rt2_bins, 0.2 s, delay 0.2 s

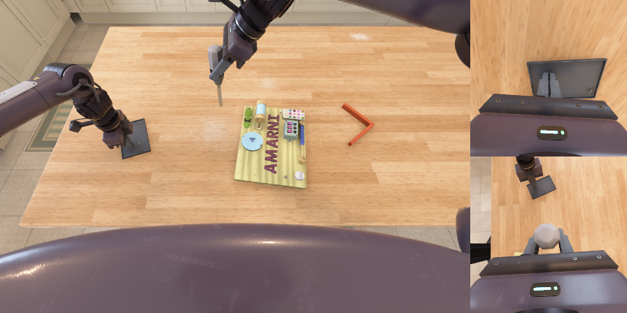R 566 51 269, 0 58 -82, 100 0 0, 34. L 495 364 15, 0 0 -100, 98 20 0, 2. Base. Head 0 62. Camera 121 1 641, 47 0 -89, 0 -100 0

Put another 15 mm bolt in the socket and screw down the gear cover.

0 128 128 128 128 128 128 255 129 125 137 127 125 122 255 128 128 128 128 128
